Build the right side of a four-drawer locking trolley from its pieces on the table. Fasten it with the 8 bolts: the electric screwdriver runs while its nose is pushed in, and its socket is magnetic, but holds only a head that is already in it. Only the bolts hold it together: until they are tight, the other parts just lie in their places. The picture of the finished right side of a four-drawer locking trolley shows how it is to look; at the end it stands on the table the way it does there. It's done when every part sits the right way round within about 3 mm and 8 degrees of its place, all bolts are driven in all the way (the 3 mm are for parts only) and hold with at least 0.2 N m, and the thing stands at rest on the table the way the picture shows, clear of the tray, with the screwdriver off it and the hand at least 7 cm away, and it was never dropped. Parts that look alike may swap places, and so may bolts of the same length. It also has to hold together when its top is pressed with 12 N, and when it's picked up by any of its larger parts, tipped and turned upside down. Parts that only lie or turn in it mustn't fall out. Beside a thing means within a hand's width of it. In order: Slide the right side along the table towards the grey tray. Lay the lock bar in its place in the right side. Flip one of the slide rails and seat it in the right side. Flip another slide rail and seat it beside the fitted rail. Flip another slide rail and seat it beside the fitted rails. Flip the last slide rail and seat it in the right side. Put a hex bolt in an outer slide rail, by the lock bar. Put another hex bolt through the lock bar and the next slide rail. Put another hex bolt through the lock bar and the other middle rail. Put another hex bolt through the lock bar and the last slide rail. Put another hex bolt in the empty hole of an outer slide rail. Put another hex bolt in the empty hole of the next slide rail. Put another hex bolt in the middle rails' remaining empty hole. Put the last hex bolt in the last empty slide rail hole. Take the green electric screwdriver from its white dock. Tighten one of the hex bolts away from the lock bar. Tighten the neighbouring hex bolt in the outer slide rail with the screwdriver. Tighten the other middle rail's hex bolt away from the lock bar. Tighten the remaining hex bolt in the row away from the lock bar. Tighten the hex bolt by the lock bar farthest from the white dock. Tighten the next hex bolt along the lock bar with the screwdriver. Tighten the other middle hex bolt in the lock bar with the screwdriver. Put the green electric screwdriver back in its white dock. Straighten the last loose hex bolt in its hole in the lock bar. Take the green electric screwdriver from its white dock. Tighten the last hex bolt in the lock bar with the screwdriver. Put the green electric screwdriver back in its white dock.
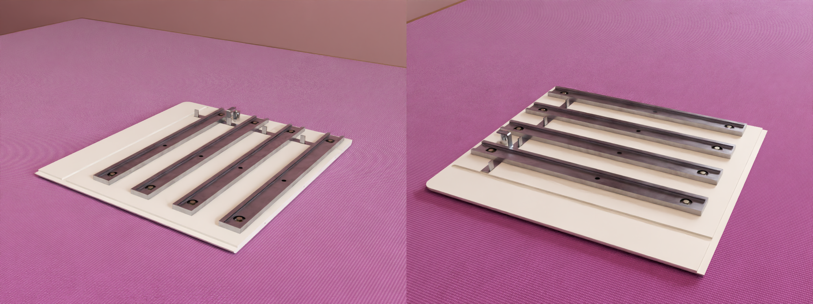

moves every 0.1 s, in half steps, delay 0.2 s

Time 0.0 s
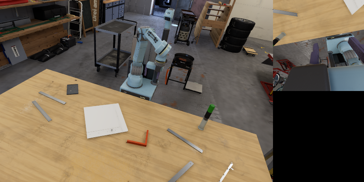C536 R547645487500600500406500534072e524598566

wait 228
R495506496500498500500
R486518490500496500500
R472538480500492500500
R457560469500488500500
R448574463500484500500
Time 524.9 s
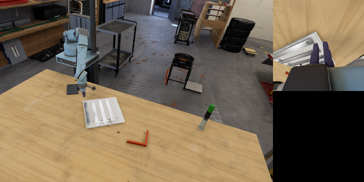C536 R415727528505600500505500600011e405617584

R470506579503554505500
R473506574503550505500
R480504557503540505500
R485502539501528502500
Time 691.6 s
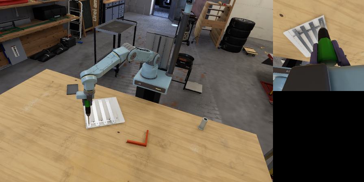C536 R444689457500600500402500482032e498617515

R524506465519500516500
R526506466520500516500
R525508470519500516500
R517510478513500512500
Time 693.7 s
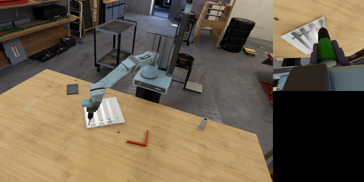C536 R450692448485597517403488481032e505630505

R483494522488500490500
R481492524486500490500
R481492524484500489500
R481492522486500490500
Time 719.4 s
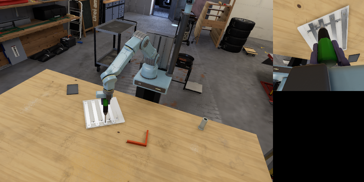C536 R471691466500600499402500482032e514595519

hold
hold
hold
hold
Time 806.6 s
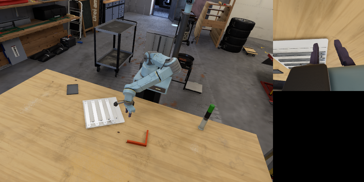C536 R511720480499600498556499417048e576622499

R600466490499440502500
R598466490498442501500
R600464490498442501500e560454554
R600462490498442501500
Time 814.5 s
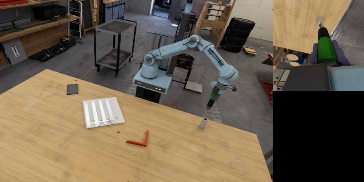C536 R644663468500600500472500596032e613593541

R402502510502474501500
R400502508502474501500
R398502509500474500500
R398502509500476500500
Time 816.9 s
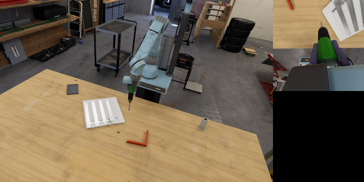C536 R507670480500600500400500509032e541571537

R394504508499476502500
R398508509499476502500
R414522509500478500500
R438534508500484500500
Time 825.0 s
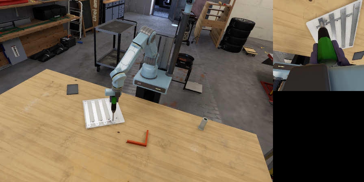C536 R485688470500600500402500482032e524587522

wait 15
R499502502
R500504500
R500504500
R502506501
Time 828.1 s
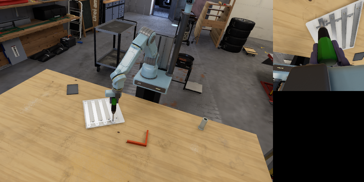C536 R485691471499600500402499482032e524588521

R498506499
hold
R501506498
R500506500
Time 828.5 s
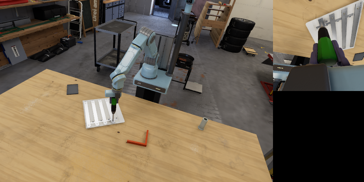C536 R485691471500600500402500482032e523589521

hold
hold
hold
hold
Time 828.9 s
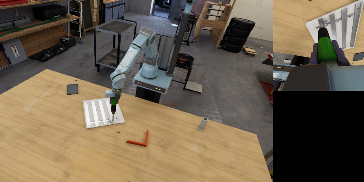C536 R485691470500600500402500482032e523589521

hold
hold
hold
hold
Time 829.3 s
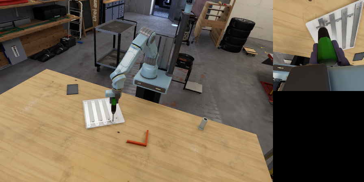C536 R485691470500600500402500482032e523589521

R500508500
hold
hold
hold
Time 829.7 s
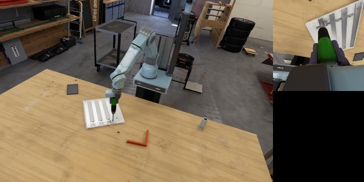C536 R485692470500600500402500482032e523589521

hold
hold
hold
hold
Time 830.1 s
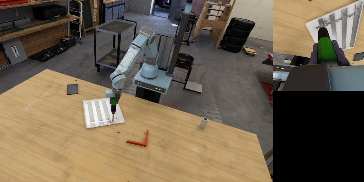C536 R485692470500600500402500481032e523589521

hold
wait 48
R499500502
R499490502
R499480502
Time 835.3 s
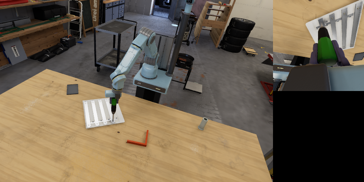C536 R485692470499600500402499482032e524589521

R498470499
R501454498
R501440496
R501418496500500500500e521472522
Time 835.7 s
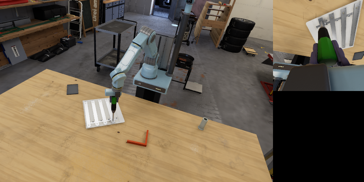C536 R485687471500600500402500482032e525586523

R501402498
R513396499
R529400502
R556422501
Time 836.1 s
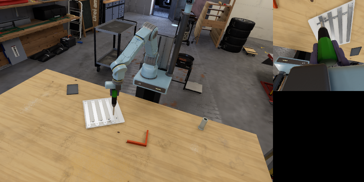C536 R485671470500600500402500482032e528581528

R584448503
R603474504
R608488501
R606498500
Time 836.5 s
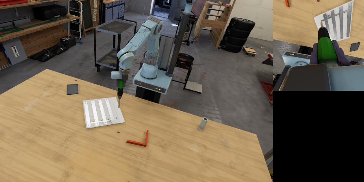C536 R499654471500600500402500482032e539571537

R608500499
R606498500
R606496500
R607496503
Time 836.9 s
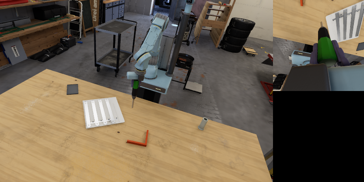C536 R523654471500600500402500482032e548568541

R609498503
R610500501e546498507
R606500500
R606500500
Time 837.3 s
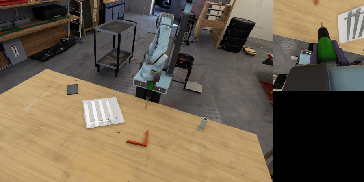C536 R547653471500600500402500482032e558567544

R603498502
R604496500
R608496501
R605498502
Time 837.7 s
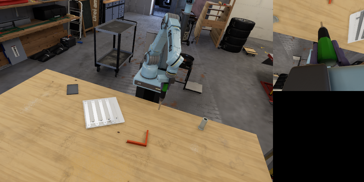C536 R570654471500600500402500482032e566567545

R608500501
R606502500
R606500500
R606498498
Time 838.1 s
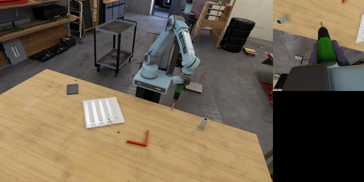C536 R594654471500600501402500482032e575570543

R604498500
R606498500e558528491
R606498500
R607498503
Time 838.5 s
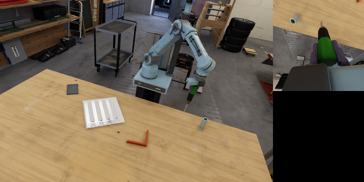C536 R614654471500600501402500482032e583574541

R605498504
R605498504
R599498503
R581498502
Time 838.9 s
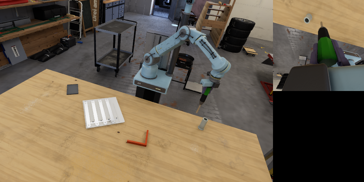C536 R638654472500600501402500482032e596582539

R562500503
R534500503
hold
R500496500
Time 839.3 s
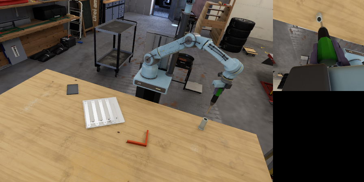C536 R657654472500600501402500482032e607592536

hold
hold
hold
hold
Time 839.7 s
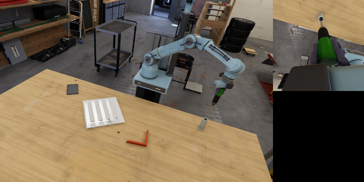C536 R658654473500600501402500482032e607592536

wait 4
R500504500
R501518498
R501530498
R499536498
R496534499
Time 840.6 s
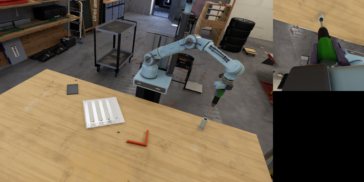C536 R658658472500600501402500482032e608593535

R498530499
R498528501
R500528500
R498528499
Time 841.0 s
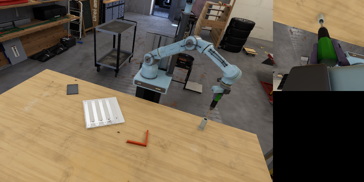C536 R657665472500600501402500482032e608594534

R500532500
R500534500
R499542502
R500546500
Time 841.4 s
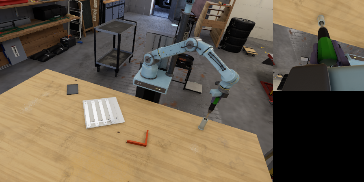C536 R657673472500600501402500482032e609597533

R500548500
R500544500
R498540501
R498534501
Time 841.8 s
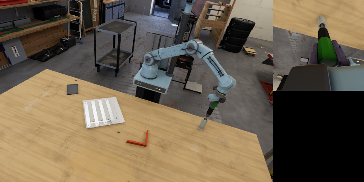C536 R657684472500600501402500482032e611601531

R498522499
R498514499
R500512500
R500510500
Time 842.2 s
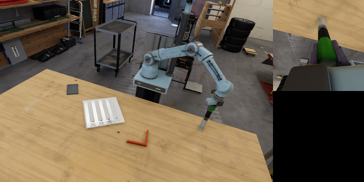C536 R657690472500600501402500482032e612603530

hold
hold
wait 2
R498502499500500500515
R500502500500500500512
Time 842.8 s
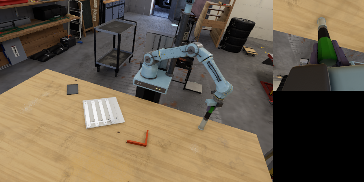C536 R657692472500600501402500482032e612604529

hold
hold
hold
R502496501
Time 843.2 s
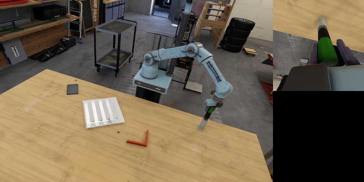C536 R657692472500600501402500482045e612604529

R504490501
R504480499
R502468499
R500452500
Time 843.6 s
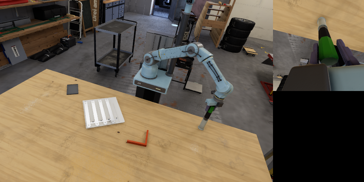C536 R658690472500600501402500482045e612604530

R501438502
R502430501
R502434499
R502448499
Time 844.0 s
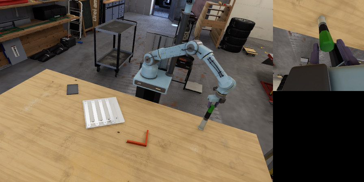C536 R658681472500600501402500482045e611600531

R500462500
R500480500
R500494500
hold
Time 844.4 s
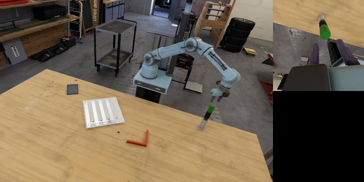C536 R658668472500600501402500482045e609596533

hold
hold
hold
hold
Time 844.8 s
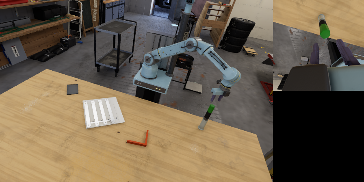C536 R658668472500600501402500482045e609596533

hold
hold
hold
hold
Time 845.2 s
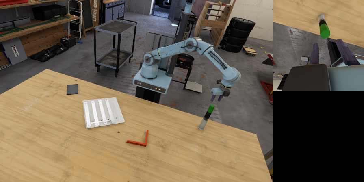C536 R658668472500600501402500482045e609596533

done
